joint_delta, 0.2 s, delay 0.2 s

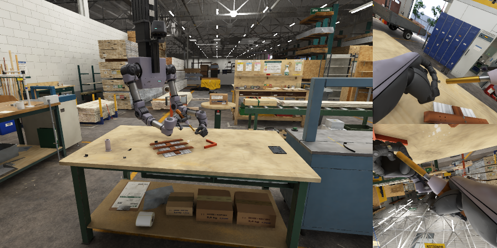R joints 11 -5 66 -91 95 -56, 457 35 1040, 36 80 48, -64 59 -49, 0, tips 35 63 104, 21 37 69, 5 36 69, -11 31 65, -25 29 62. L joints 12 -1 76 73 -58 -14, 529 29 889, -8 -91 -40, -98 15 -12, 0, tips 16 -42 108, 21 -52 109, 5 -44 67, -12 -41 60, -27 -39 54. Torso joints 552. Base. Camera 1480 -1182 1384, -64 73 -26, 75 66 0

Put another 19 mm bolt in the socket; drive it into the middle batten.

R511498475492496494500t499503499i500507489m501510489r500509487l499509486 L500501500503499499500t501498499i500503498m500500500r500500500l500500500
